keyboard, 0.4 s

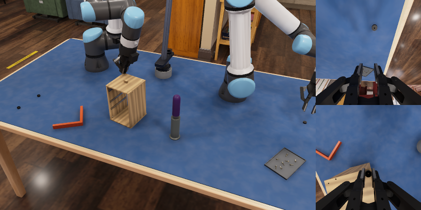R -151 617 1123, -23 94 26, 74 -1 68, 15. L 661 725 972, -25 89 -37, 89 7 -45, 27. Camera 845, 0 59 81, 100 0 0

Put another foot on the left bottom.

R> x15 L> d29 f56 w36 k4 e9 l1
